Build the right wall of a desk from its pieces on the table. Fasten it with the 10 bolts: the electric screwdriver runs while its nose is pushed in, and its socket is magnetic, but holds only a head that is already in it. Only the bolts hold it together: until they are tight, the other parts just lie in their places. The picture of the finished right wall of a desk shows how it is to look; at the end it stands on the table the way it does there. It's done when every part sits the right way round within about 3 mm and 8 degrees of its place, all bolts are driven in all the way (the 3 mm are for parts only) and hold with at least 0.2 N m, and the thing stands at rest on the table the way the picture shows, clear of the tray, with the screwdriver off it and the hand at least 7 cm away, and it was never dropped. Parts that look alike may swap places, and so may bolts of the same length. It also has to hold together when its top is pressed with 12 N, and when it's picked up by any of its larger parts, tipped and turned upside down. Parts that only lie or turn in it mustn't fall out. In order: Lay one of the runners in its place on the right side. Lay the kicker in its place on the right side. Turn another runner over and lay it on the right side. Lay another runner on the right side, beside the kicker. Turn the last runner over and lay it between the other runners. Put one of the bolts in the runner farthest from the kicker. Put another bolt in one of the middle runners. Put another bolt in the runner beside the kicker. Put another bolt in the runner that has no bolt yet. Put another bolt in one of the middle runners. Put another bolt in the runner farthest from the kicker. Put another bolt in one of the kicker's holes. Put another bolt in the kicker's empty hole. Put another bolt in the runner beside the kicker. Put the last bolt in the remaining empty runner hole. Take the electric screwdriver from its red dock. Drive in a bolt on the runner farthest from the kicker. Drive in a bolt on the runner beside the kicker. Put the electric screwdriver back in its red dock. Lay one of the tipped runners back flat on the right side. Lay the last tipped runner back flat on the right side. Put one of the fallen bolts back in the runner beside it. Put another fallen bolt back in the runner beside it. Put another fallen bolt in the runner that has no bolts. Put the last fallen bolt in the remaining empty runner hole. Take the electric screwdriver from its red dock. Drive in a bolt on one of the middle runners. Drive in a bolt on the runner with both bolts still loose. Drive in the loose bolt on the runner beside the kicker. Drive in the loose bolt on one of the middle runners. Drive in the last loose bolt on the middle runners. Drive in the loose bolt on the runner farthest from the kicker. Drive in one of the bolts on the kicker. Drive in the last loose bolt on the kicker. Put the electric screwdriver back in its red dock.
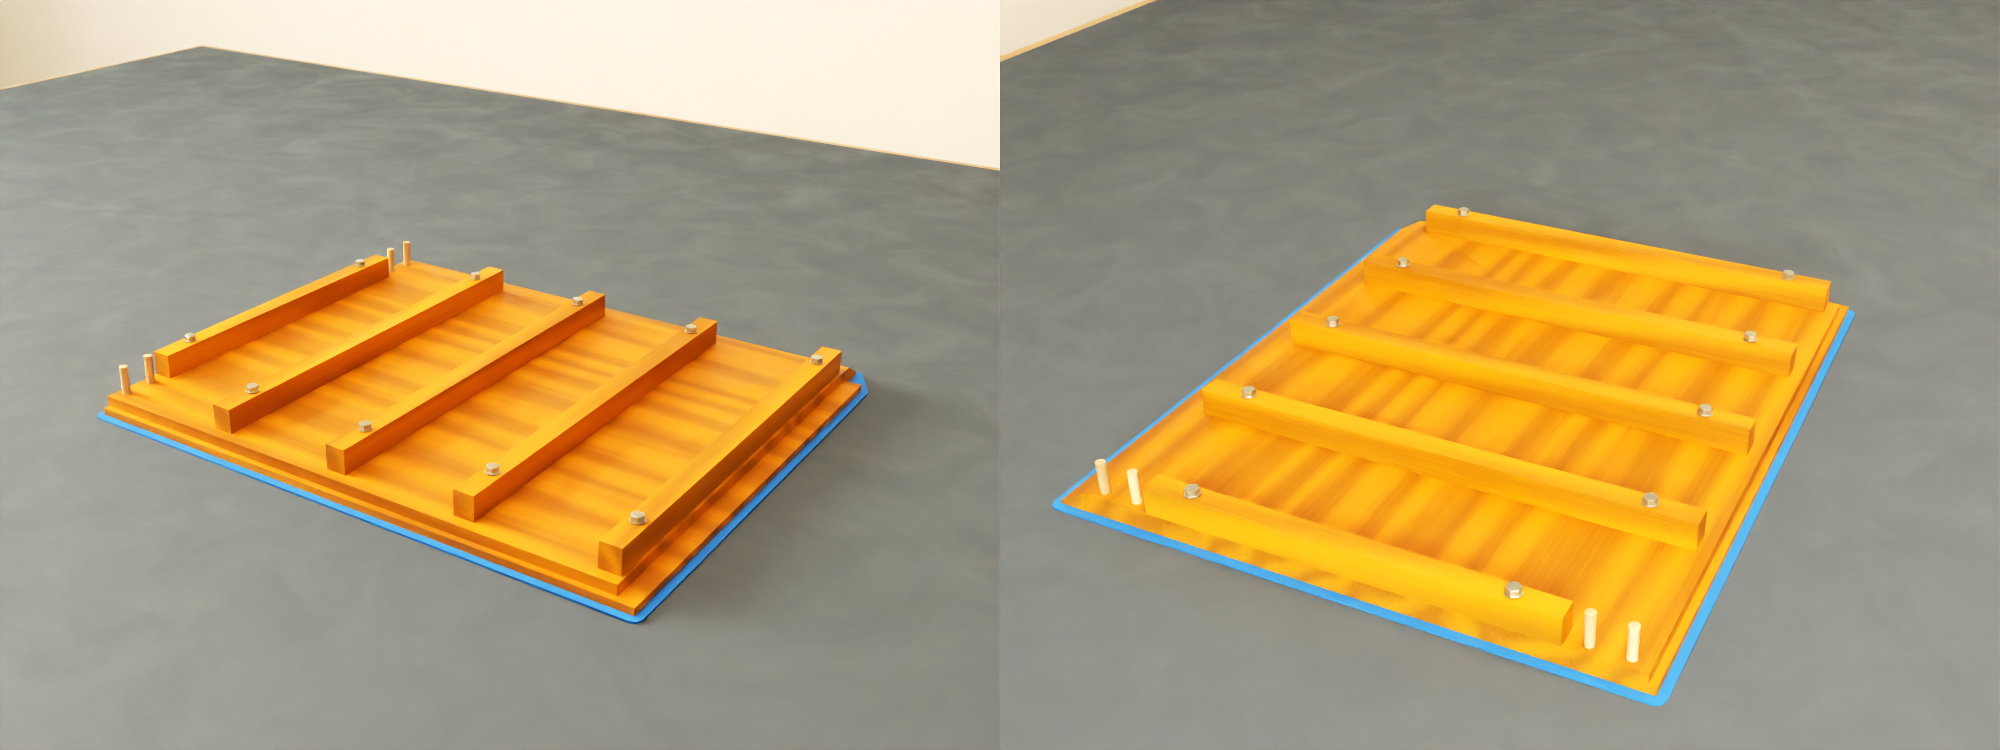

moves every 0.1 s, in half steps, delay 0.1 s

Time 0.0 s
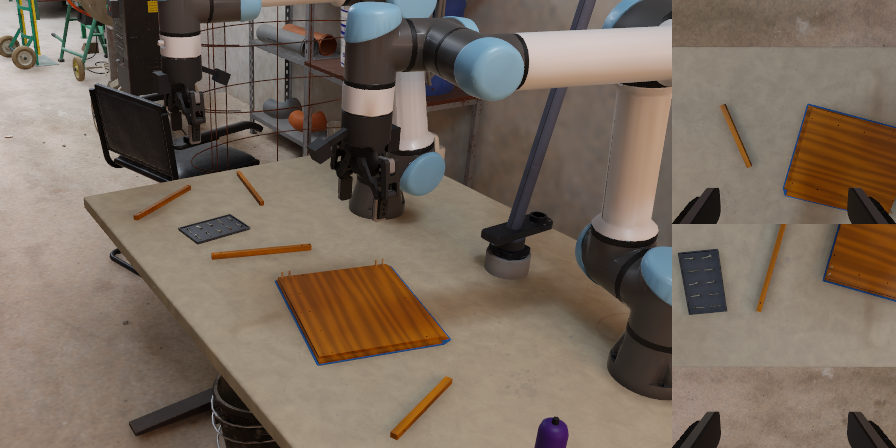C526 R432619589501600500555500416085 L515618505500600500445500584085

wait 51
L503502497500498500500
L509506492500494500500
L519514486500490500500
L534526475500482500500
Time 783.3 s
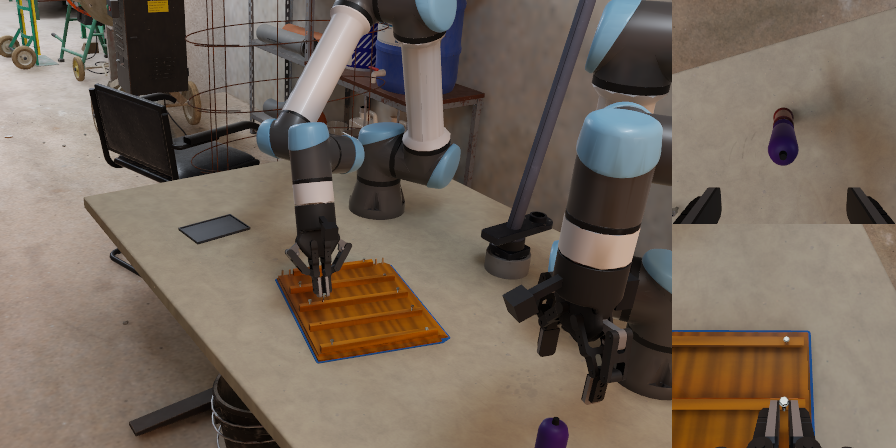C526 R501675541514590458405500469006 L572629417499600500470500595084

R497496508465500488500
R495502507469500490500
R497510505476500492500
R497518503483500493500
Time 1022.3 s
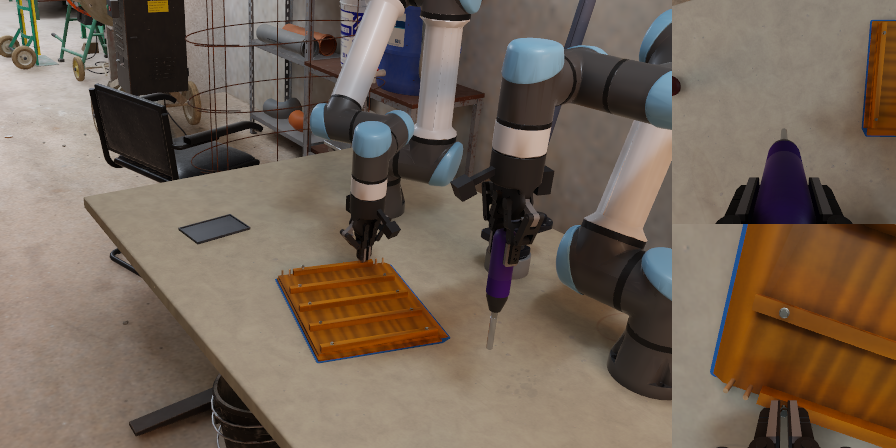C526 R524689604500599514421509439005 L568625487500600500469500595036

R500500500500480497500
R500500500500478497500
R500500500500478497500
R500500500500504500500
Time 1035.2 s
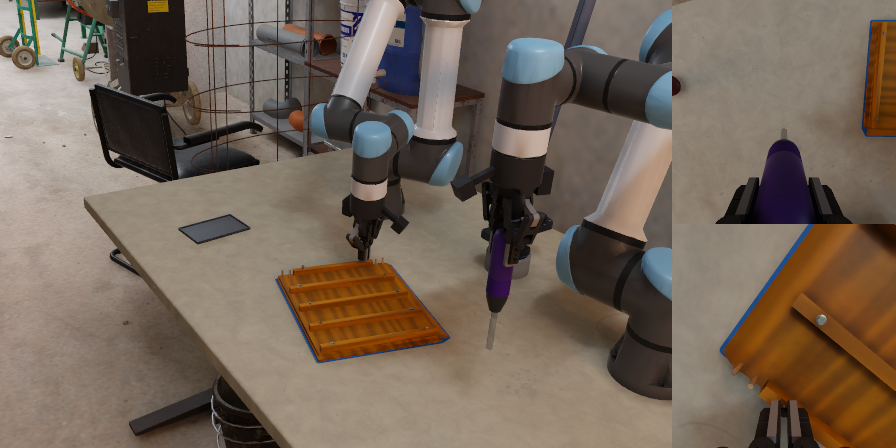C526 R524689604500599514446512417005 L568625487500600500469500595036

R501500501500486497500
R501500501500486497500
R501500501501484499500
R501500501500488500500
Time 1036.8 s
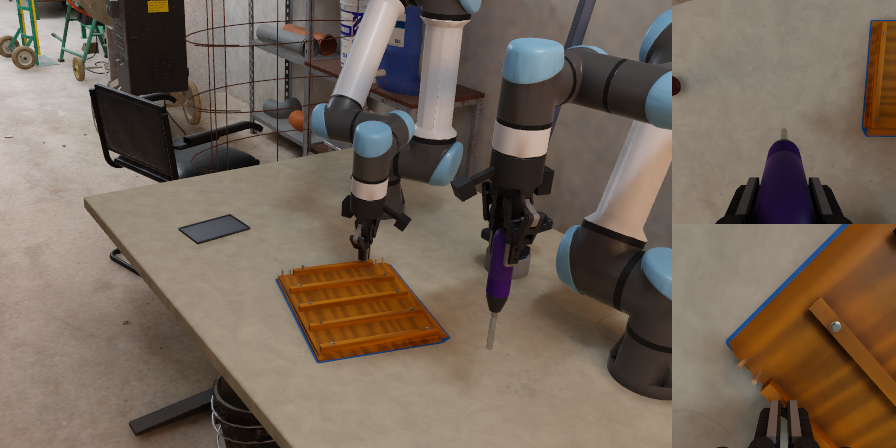C526 R524689604500599513458512410005 L568625487500600500469500595036

hold
hold
hold
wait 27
R501500501501500499514
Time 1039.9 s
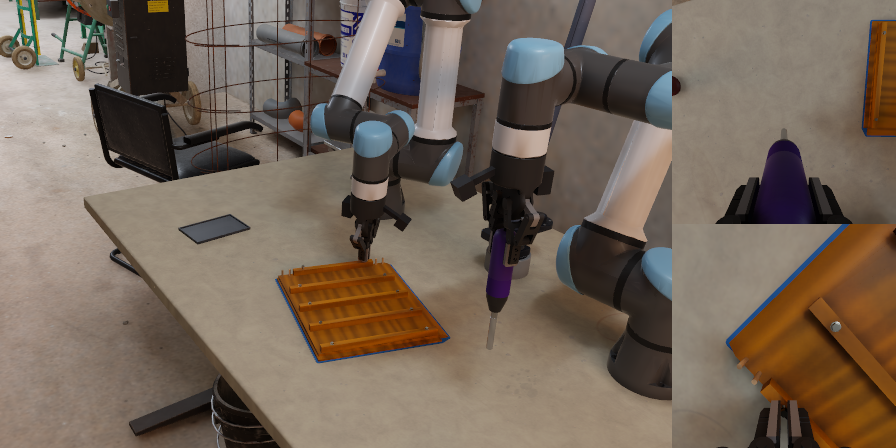C526 R524689604500599513458512410005 L568625487500600500469500595036

R501500501501500499507
hold
hold
hold
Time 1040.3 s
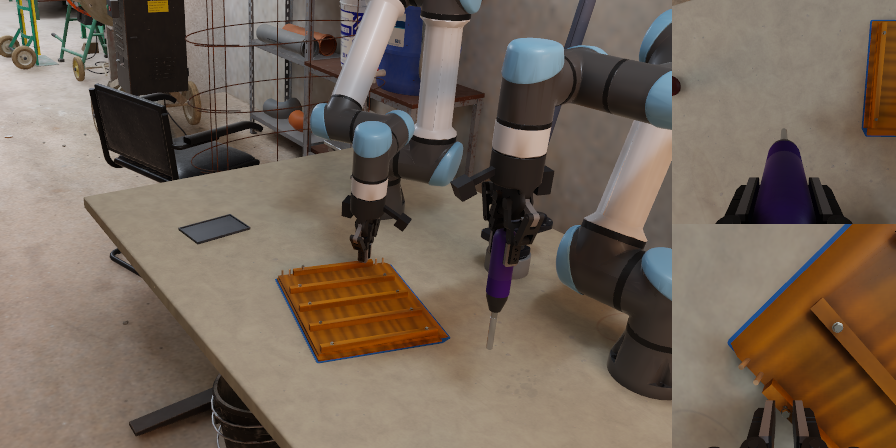C526 R524689604501599514458513410013 L568625487500600500469500595036

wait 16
R500496500 L497498508
R499492499 L492500521
R499482499 L485502537
R499472499500500500505 L477504555503500500500
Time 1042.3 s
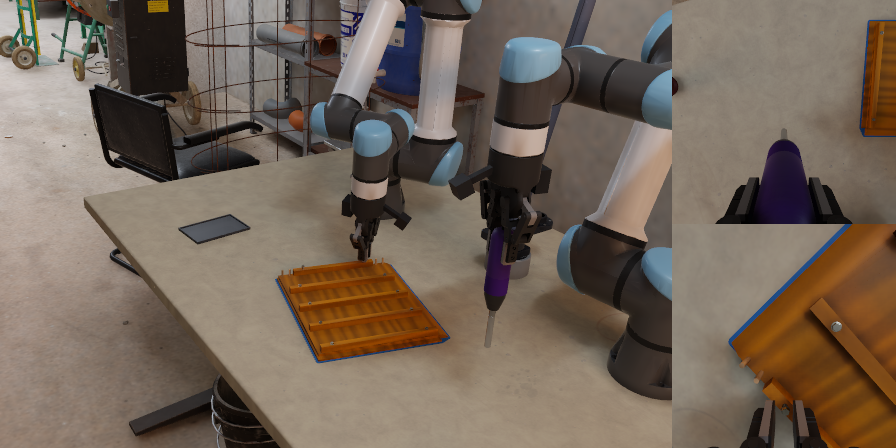C526 R524688604501599514458513410013 L567625489500600500469500595036

R487464501 L469504570504500502500
R474464507497500500515 L464506583504500502500
R456468517 L462506587504500502500
R440472529497500500511 L461504591504500502500
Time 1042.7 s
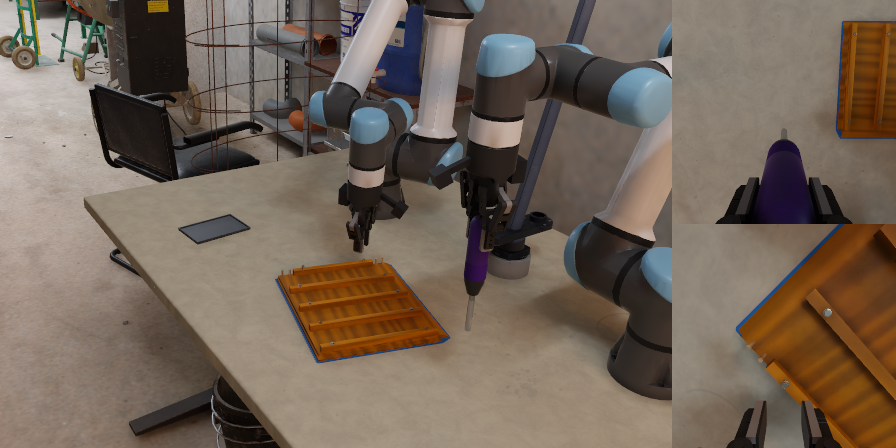C526 R521681604500599513458512410029 L561627504500600501469499595036

R428474537496500501500 L461504591506500500500
R420474539496498501510 L459504592
R418476540496498501500 L458508591506500500500
R418478540496500501511 L459508592
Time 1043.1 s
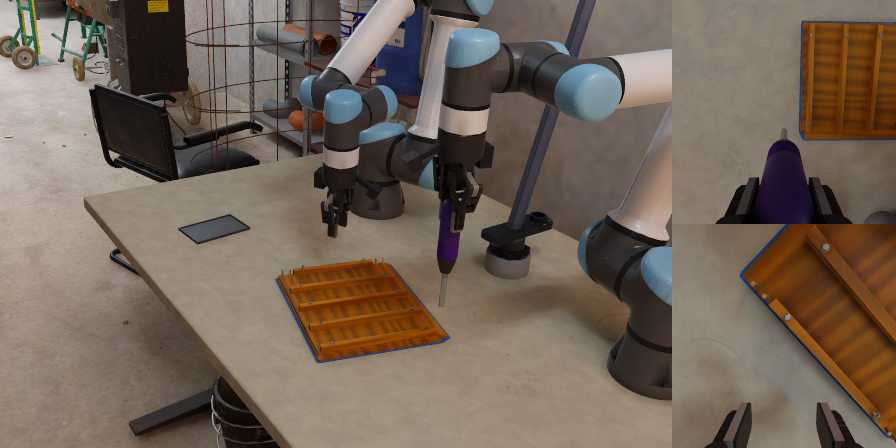C526 R507675611501600509459508409052 L553628524500600503469497595036

R418480538496500501500 L459508592504500502500
R419480535496500501510 L458506591505502503500
R420478533496500501500 L459508590
R419476535496500501506 L459506590506500500500
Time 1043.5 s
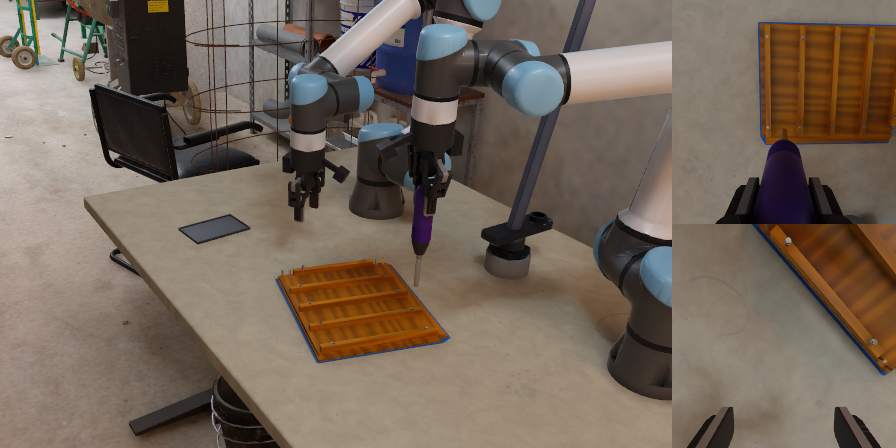C526 R489671620501600504459504409076 L544631544500600506469494595036

R426480534496500501500 L459506590506500500500
R436482530497500503500 L459508590507500502500
R450486523499500501503 L458508591
R468494515499500501500 L456508589504500502500
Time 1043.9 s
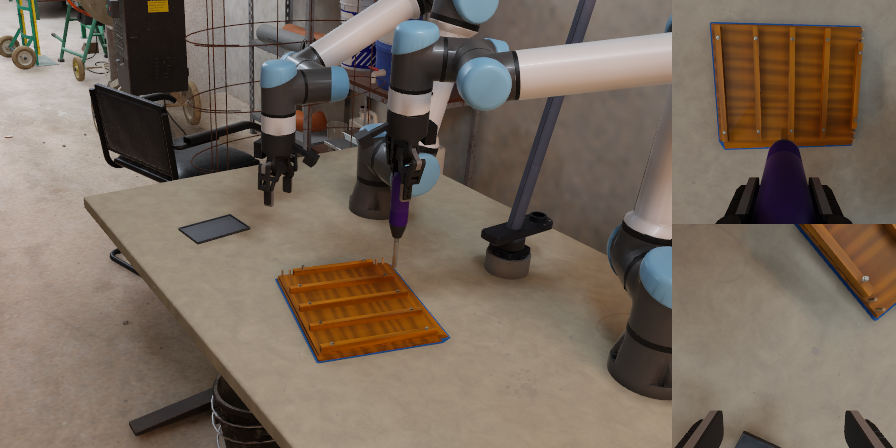C526 R474666627500600501459501409082 L536633564500600509469492595036

R484498506 L457508587504500502500
R494500502 L458508585506500500500
L464512577
R500500500 L469518568504500502500
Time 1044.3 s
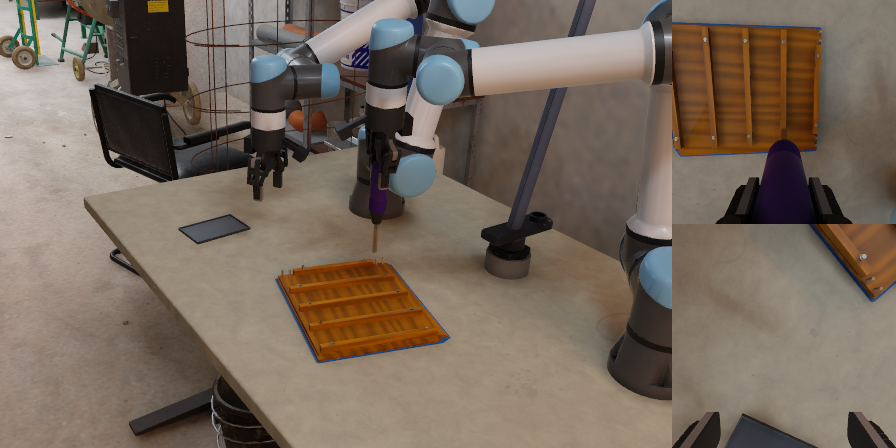C526 R469665629500600500459500409085 L527635583500599511469490595036

L477524552
L485528535504500502500
L493526519
L500518506
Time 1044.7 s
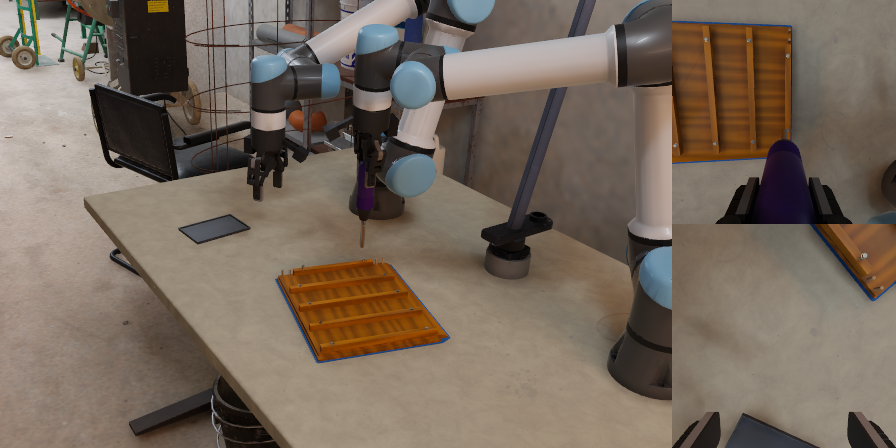C526 R469665629500600500459500409085 L522640596499599513469488594036

L500508500
L500502500
hold
hold
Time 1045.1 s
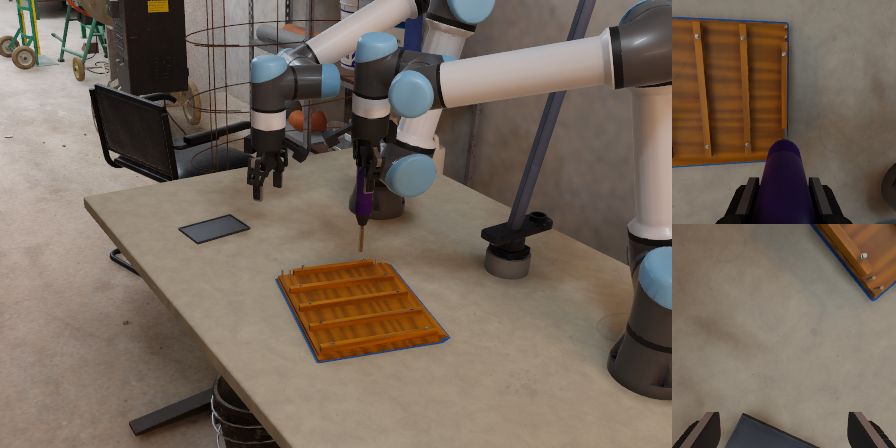C526 R469665629500600500459500409085 L522643597499599513469487594036

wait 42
L501500501
L504504502
L505510503
L510514505
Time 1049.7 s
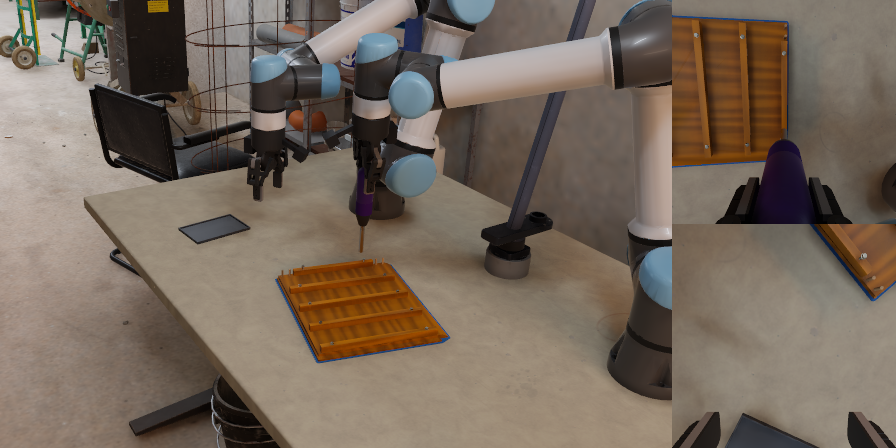C526 R469665629500600500459500409085 L522644597499599513469487594036

L510514505
L507510505
L503508503
L501506501
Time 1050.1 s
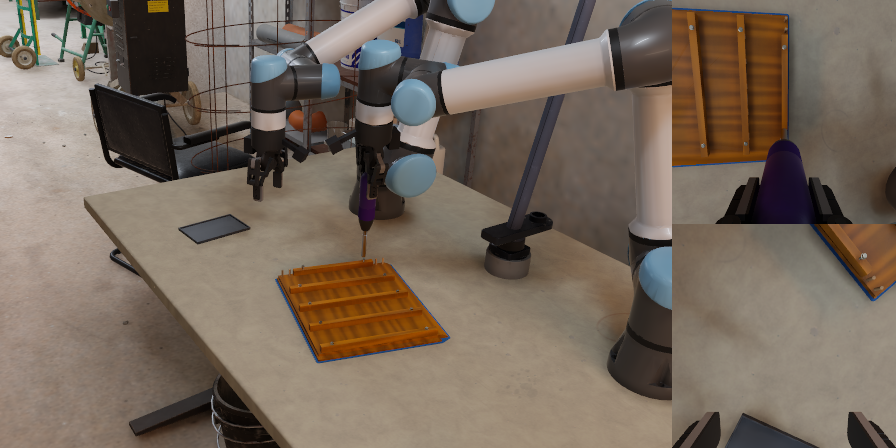C526 R469665629500600500459500409085 L524647598499599513469487594036

hold
hold
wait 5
L500500500
L500504500
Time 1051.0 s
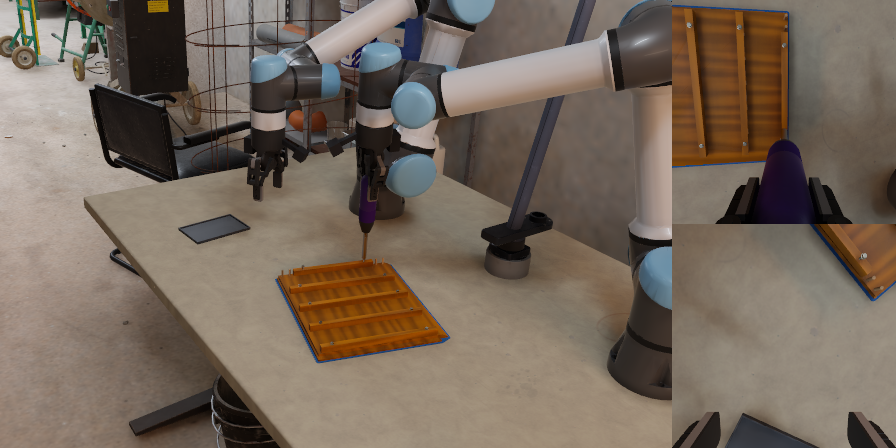C526 R469665629500600500459500409085 L524648598499599513469487594036

L500506500
L500506500
hold
L500506500
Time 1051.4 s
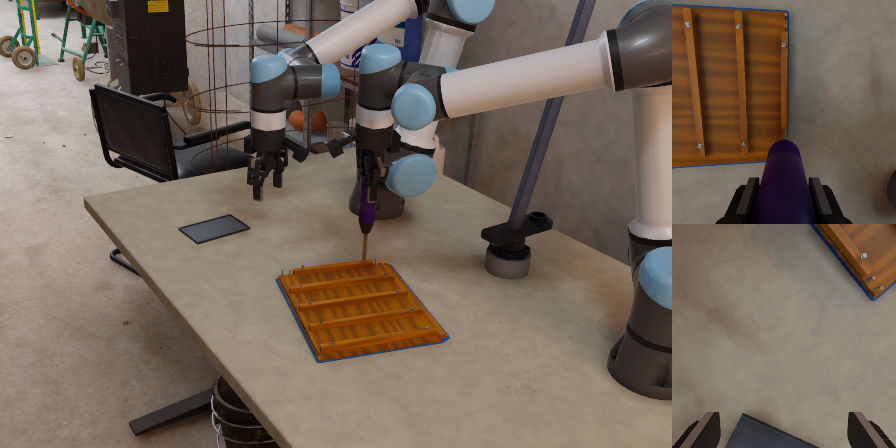C526 R469665629500600500459500409085 L524649598499599514469487594036

L500508500
hold
L501508501
hold
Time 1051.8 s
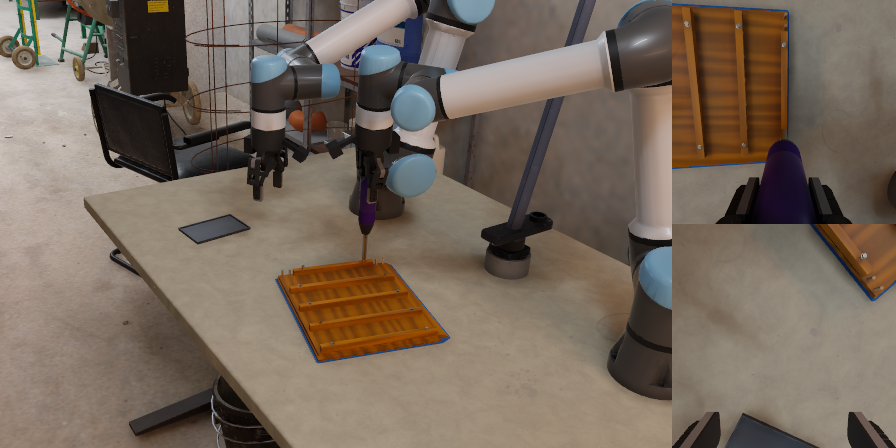C526 R469665629500600500459500409085 L524649598499599514469487594036

hold
L500508500
hold
hold
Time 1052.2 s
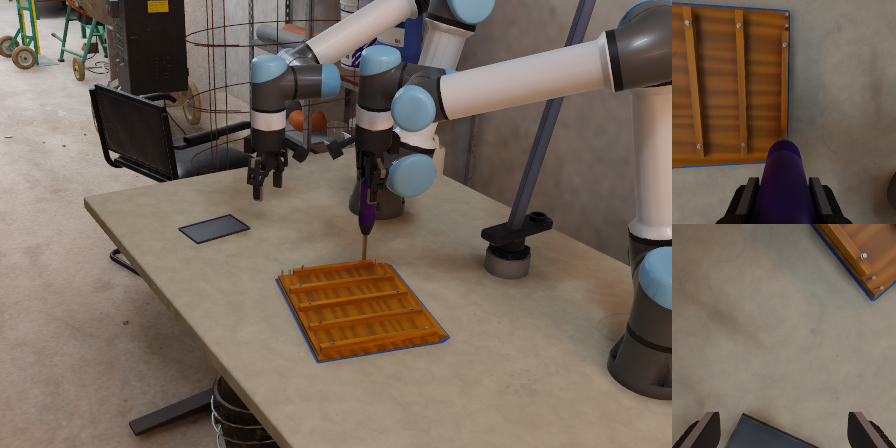C526 R469665629500600500459500409085 L524650598499599514469487594036

L501508501
hold
hold
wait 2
L501510501
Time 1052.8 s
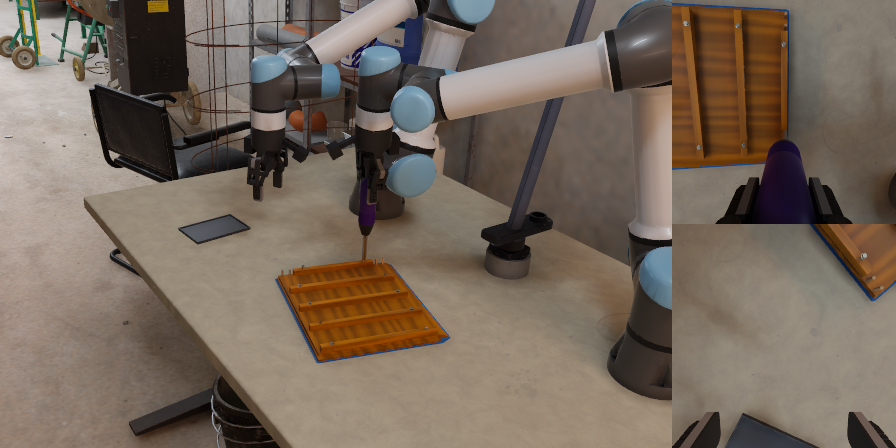C526 R469665629500600500459500409085 L524650598499599514469487594036

hold
hold
hold
hold
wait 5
